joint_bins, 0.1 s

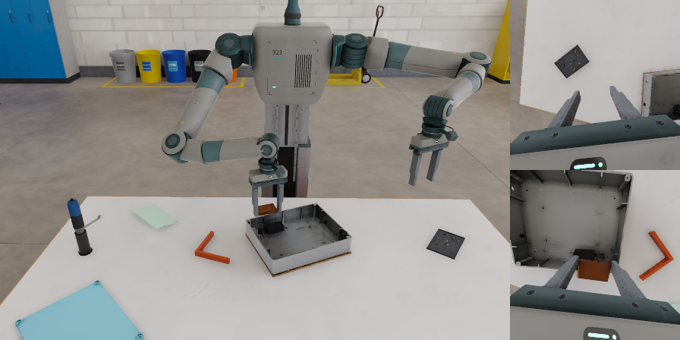R joints 41 28 -72 118 -131 101 59, 426 -91 123, 0 0 -100, 33 -94 0, 80. L joints 66 79 -82 124 77 -80 71, 433 441 258, 0 0 -100, 44 -90 0, 72. Torso joints 872. Base. Camera 1604 -110 896, -89 -2 -46, -2 100 -1

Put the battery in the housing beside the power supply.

133 119 119 126 128 128 136 149 128 128 128 128 128 128 128 143 128 128 128 128
